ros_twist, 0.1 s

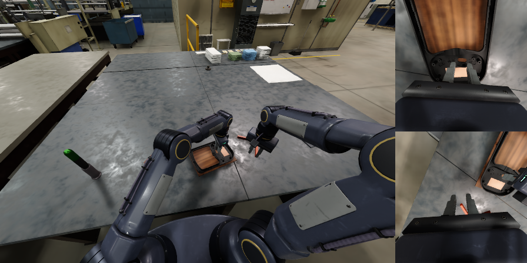R 362 -331 172, 1 0 -100, 77 64 1, 24. L 502 -209 53, -1 0 -100, 99 12 -1, 28. Base. Head -9 46. Camera 52 -15 685, 68 -11 -72, -16 -99 0

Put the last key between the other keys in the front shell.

right_twist: {linear: {x: 0.000, y: 0.000, z: 0.000}, angular: {x: 0.00, y: 0.00, z: 0.00}}
right_gripper: {position: 0.024}
left_twist: {linear: {x: 0.000, y: 0.000, z: 0.000}, angular: {x: 0.00, y: 0.00, z: 0.00}}
left_gripper: {position: 0.023}
cmd_vel: {linear: {x: 0.000, y: 0.000}, angular: {z: 0.00}}
head: {pan: 0.00, tilt: 0.00}
